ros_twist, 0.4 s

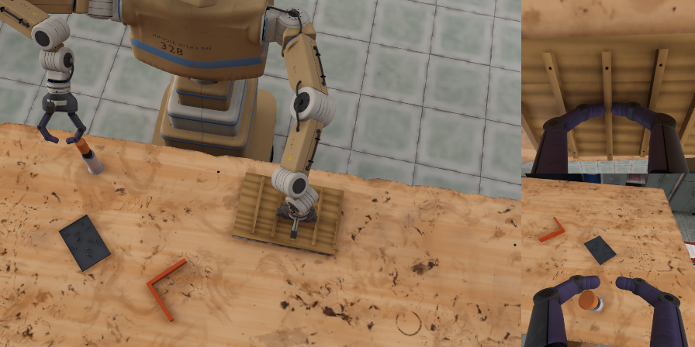R 461 -298 231, 74 7 -67, 9 -100 -1, 20, tips 0 -19 130, 0 18 131. L 506 377 23, -7 1 -100, -3 -100 0, 5, tips 0 12 130, 0 -10 130. Base. Camera 1052 314 1742, -37 -4 -93, -15 99 2

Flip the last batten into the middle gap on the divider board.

right_twist: {linear: {x: 0.000, y: 0.000, z: 0.000}, angular: {x: 0.00, y: 0.00, z: 0.00}}
right_gripper: {position: 0.020}
right_thumb: {thumb_x: 0.000, thumb_y: 0.000, thumb_z: 0.000}
right_index: {index_x: 0.000, index_y: 0.000, index_z: 0.000}
left_twist: {linear: {x: 0.002, y: 0.006, z: -0.001}, angular: {x: 0.00, y: 0.00, z: 0.00}}
left_gripper: {position: 0.000}
left_thumb: {thumb_x: 0.000, thumb_y: 0.000, thumb_z: 0.000}
left_index: {index_x: 0.000, index_y: 0.000, index_z: 0.000}
cmd_vel: {linear: {x: 0.000, y: 0.000}, angular: {z: 0.000}}
